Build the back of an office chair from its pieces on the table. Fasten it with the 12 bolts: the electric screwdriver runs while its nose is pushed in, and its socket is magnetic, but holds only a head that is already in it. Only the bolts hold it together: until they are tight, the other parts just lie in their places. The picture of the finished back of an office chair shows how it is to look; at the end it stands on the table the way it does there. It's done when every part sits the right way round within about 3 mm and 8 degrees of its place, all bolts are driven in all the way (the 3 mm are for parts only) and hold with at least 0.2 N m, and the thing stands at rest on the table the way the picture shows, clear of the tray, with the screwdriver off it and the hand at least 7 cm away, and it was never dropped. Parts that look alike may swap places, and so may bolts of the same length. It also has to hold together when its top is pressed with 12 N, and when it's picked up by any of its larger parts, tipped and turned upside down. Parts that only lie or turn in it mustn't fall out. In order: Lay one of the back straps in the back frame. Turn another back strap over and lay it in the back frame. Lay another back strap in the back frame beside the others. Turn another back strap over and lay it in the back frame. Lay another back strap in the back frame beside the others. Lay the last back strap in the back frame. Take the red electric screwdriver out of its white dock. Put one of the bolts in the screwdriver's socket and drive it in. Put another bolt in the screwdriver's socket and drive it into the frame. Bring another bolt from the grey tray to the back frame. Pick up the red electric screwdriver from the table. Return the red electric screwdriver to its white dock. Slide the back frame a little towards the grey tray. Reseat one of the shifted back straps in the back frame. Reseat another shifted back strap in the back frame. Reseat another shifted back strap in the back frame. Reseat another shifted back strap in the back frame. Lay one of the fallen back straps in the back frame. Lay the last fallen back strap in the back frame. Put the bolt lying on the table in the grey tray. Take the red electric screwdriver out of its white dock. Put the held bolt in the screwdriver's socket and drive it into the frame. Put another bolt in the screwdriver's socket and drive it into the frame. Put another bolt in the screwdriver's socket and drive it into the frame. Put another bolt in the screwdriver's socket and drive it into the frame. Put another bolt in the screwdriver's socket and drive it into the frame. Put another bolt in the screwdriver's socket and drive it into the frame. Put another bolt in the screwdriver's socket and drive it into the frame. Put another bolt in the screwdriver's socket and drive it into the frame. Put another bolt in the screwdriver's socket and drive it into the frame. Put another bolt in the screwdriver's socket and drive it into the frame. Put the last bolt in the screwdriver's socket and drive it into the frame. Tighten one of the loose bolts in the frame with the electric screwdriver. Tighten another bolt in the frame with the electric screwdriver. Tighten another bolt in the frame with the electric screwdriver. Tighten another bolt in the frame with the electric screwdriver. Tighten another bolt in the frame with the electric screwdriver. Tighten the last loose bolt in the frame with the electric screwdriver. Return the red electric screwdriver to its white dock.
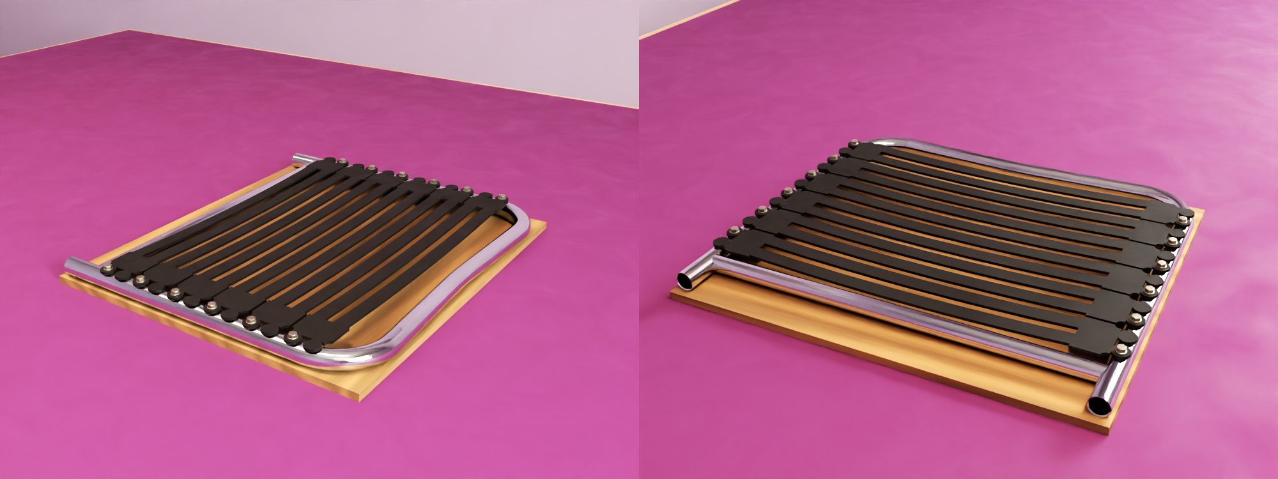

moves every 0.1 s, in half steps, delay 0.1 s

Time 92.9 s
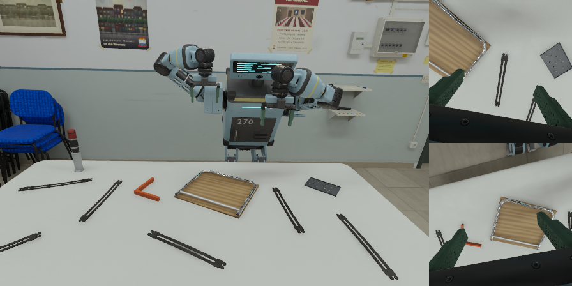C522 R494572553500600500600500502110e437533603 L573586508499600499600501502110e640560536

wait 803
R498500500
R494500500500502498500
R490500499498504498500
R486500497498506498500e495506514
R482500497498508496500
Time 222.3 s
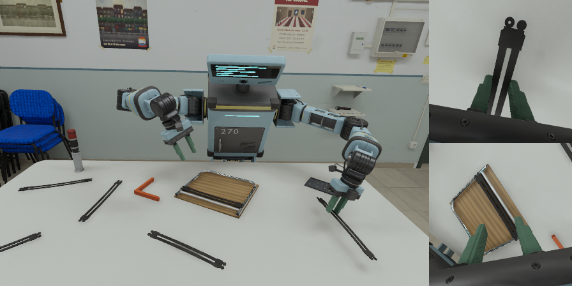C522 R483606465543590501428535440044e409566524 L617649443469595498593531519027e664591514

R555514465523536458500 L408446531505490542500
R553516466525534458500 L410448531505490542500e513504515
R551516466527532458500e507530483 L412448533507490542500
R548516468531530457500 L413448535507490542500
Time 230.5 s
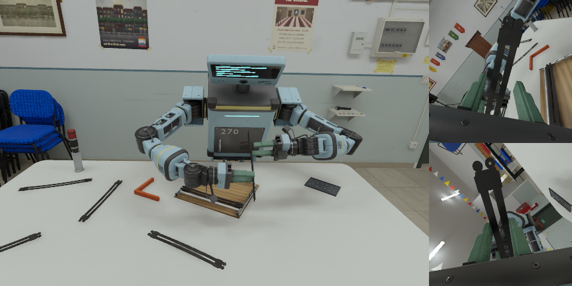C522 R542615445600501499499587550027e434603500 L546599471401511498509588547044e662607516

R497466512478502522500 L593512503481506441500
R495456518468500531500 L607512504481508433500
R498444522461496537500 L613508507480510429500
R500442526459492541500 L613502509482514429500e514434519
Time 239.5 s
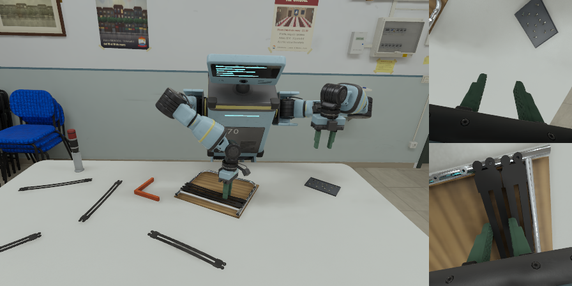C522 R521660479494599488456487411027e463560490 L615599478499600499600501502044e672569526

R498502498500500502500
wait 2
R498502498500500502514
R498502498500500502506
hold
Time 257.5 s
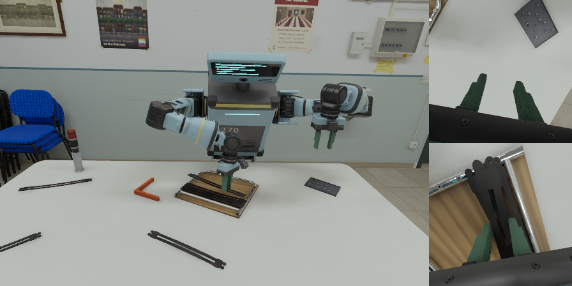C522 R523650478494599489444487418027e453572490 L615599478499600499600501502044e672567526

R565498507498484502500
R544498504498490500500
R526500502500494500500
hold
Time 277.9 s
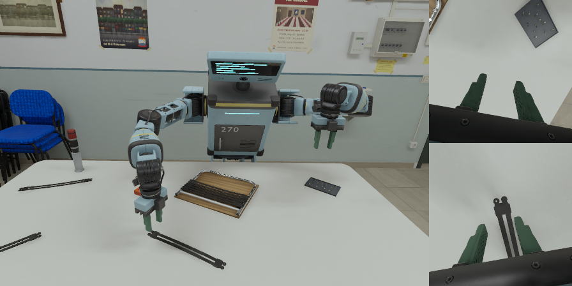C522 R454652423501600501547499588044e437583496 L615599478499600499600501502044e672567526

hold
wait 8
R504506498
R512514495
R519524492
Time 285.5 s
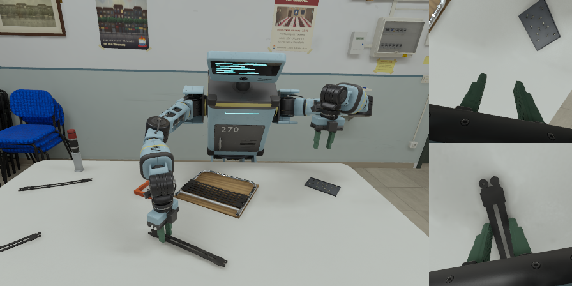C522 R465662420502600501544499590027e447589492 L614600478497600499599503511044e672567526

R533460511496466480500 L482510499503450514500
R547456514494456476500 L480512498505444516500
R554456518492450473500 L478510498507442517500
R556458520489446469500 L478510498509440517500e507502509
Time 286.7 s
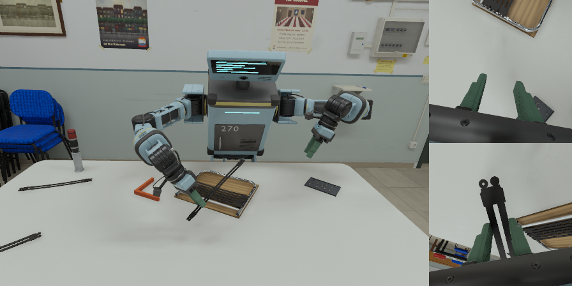C522 R496634430560580500449538577027e432588500 L600607477461592499513506599044e675572530

R553458512463458469500 L478510500526446518500
R553454512459462469500 L476506500528448518500
R553454514457464469500 L476508500529450516500
R553454514457466469500 L478510500531450516500
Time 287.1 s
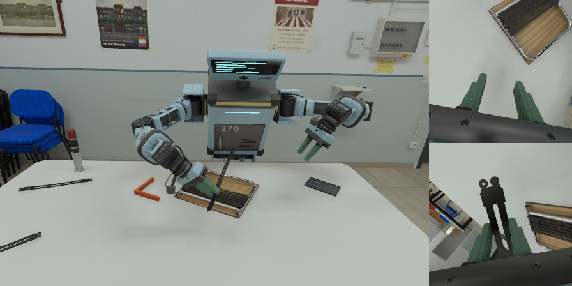C522 R508624433577564500442569543027e431592501 L595609477450586500473485595044e676574532

R553452514455468469500 L480512498531450518500
R551452516453472470500 L480512498533452517500e505504508
R552452518449476468500 L480510500535454517500
R550452518449478468500 L480506498537454517500
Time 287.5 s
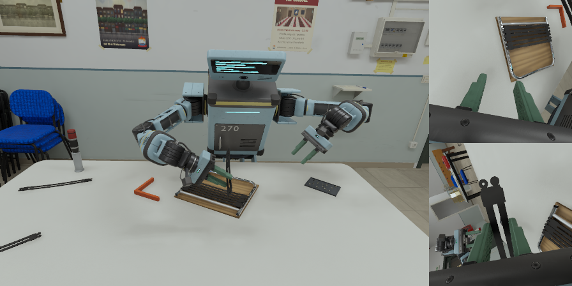C522 R520613436590544500456590502027e432598502 L591611477439579500445458572044e677575533

R550456518449480470500 L478508498539456517500
R549454516447484468500 L478508496539456517500
R549454514445488468500 L478508496541458517500
R547456514447490470500e524542496 L480506498541460517500
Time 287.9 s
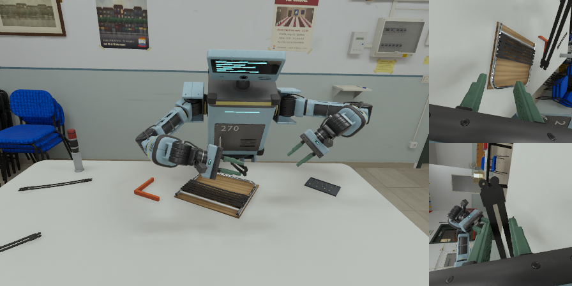C522 R531603440598522500480590461027e435607503 L586613476429570500434433534044e677577533

R543460515454492474500 L480506498543460517500e500502500
R535466511462496479500 L480508498545462516500
R525472508473500484500 L480506496545464516500
R514492505483500489500 L480512500547466516500
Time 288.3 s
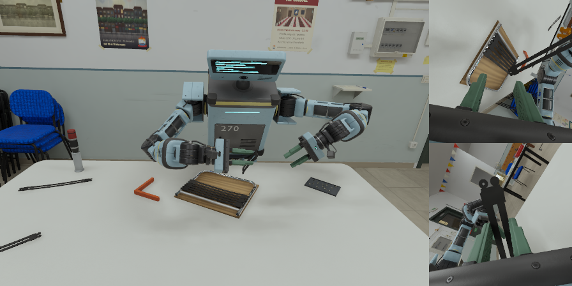C522 R540595443600504500498574433027e441614502 L581615476420560500440421489044e677578533

R506494502 L480506500548468518500
L480508500550470518500
L480508498551470516500
L478508496551472516500
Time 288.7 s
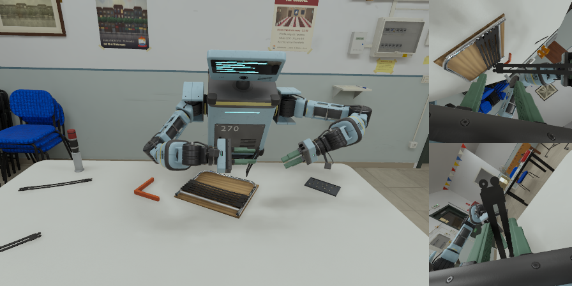C522 R541594443600500500500570429027e443616503 L577616476413549500459426446044e677581532

L478508498552474518500e495506490
L480508498554476518500
L482506497553476516500
L482506497553478516500
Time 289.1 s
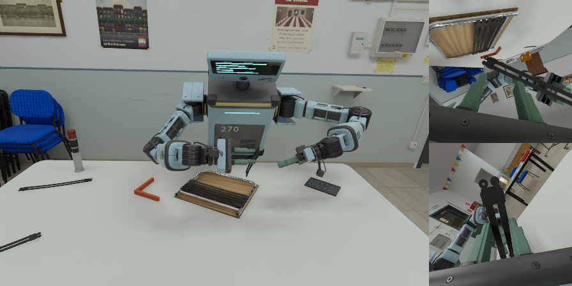C522 R541594443600500500500570429027e443617503 L572618475407536500481452415044e676583530

L482508497556482518500
L482506495556484518500
L480508500558484517500
L480508502558486517500
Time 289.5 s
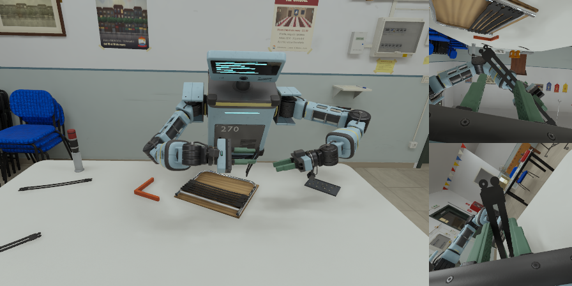C522 R541594443600500500500570429027e443616503 L568619474403524499499491400044e674586527

L482508499557488515500
L482508497557490515500
L480508498558492517500
L480506498556494518500
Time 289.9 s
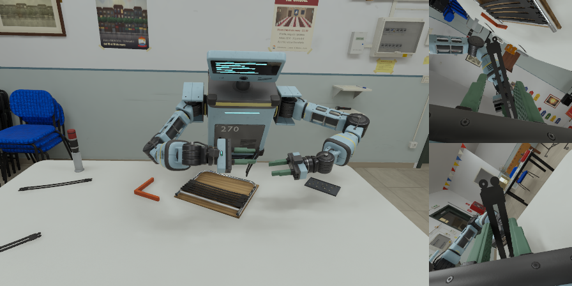C522 R541594443600500500500570429027e443616503 L563621474401511498506536407044e672591525

L476504500551496514500e484512481
L472504500541498513500
L466502499529500510500
L462502499518500505500
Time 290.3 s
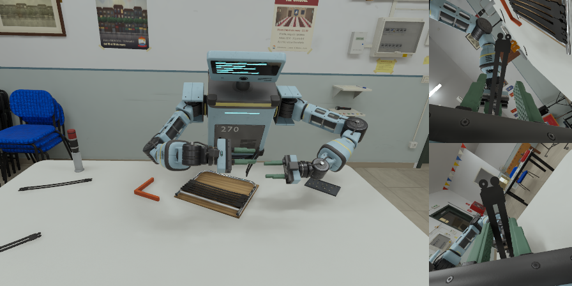C522 R541594443600500500500571429027e443617502 L558622473400501498502566425044e668595521

L460502499508500501500
L464502501502500502500
L474502502
L484500503
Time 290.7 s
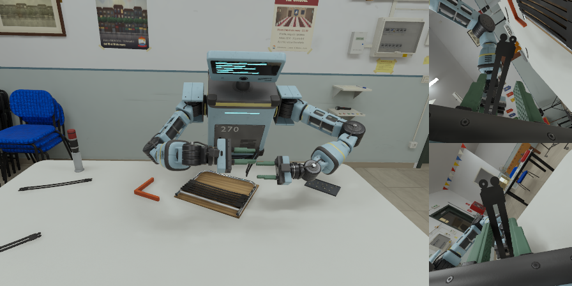C522 R541594443600500500500570429027e443616502 L549623473400499498500571429044e664597516

hold
hold
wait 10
L496498496
L491494493
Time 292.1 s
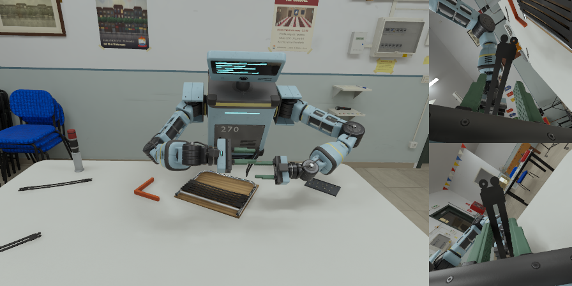C522 R541594443600500500500571429027e443617502 L548622473400499498500571429044e663598516

L485490489
L479486486502500498500
L477486486
L477488488
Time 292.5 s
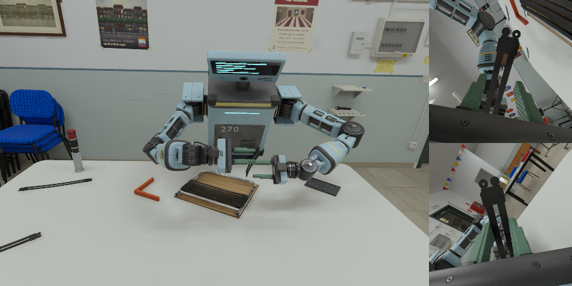C522 R541594443600500500500571429027e443617502 L545620471400499498501571430044e661597513

L483492491
L490496497
hold
hold
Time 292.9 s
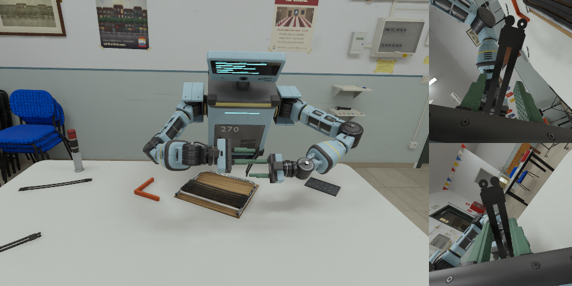C522 R541594443600500500500571429027e443617502 L541618469400500498501571430044e658596510

L500500500
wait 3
L498500500
L496500500
hold
hold
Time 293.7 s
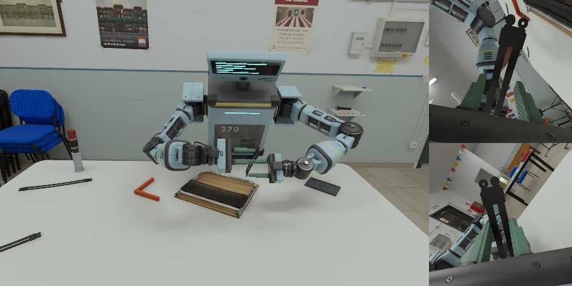C522 R541594443600500500500571429027e443617502 L541618469400500498501571430044e658597510

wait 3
L500500500500500500496
hold
L500500500500500500496
L500500500500500500496
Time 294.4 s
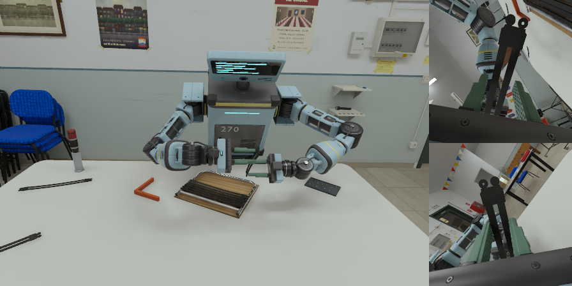C522 R541594443600500500500570429027e443617502 L541618469400500498501571430037e658597510

L500500500500500500496
L500500500500500500496
L500500500500500500496
L500500500500500500496
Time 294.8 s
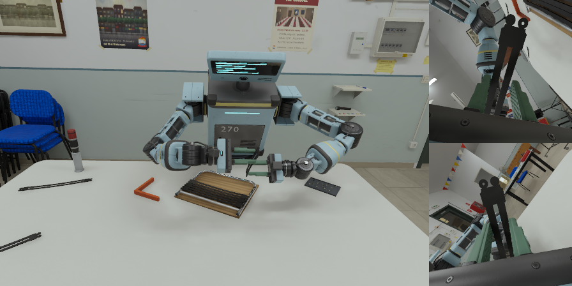C522 R541594443600500500500570429027e443617502 L541618469400500498501571430029e658597510

L500500500500500500496
L500500500500500500496
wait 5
R500500500500500500517
hold
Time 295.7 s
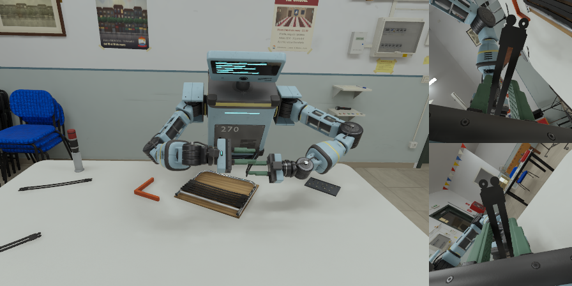C522 R541594443600500500500570429027e443617502 L541618469400500498501571430027e658597510

hold
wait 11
R498500500 L500500500500500500490
R492500501492500505500
R482502501485500511500
